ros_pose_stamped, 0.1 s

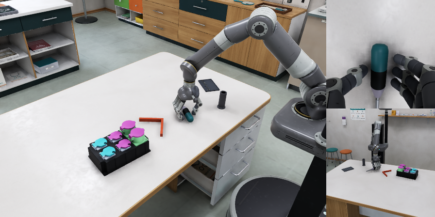R 596 189 30, 0 1 -100, 54 84 0, 52, tips 0 -40 176, 30 35 178, 0 35 178, -30 35 178. Base. Camera -129 1197 915, 55 -61 -57, -74 -67 1
pose: {position: {x: 0.5957, y: 0.1887, z: 0.0303}, orientation: {x: -0.283, y: -0.959, z: -0.003, w: 0.002}}
gripper: {position: 0.0519}
thumb: {thumb_x: 0.0000, thumb_y: -0.0397, thumb_z: 0.1758}
index: {index_x: 0.0303, index_y: 0.0353, index_z: 0.1781}
middle: {middle_x: 0.0000, middle_y: 0.0354, middle_z: 0.1783}
ring: {ring_x: -0.0303, ring_y: 0.0353, ring_z: 0.1781}
base: {forward: 0.0000, left: 0.0000, turn_left: 0.000}

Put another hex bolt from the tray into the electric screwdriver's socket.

pose: {position: {x: 0.5957, y: 0.1887, z: 0.0307}, orientation: {x: -0.283, y: -0.959, z: -0.003, w: 0.002}}
gripper: {position: 0.0538}
thumb: {thumb_x: 0.0000, thumb_y: -0.0396, thumb_z: 0.1758}
index: {index_x: 0.0303, index_y: 0.0370, index_z: 0.1780}
middle: {middle_x: 0.0000, middle_y: 0.0373, middle_z: 0.1782}
ring: {ring_x: -0.0303, ring_y: 0.0372, ring_z: 0.1780}
